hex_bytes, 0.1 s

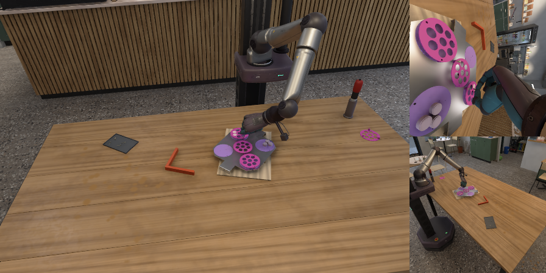R 161 794 1009, -12 81 57, -98 0 -21, 0, tips 18 38 106, 19 51 108, 6 43 71, -10 40 64, -21 39 57. Base. Camera 877, -3 62 78, 100 4 0

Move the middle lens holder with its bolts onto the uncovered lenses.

8278018157FF74880CFFF800800800800800800800800800800800800800800800800800800
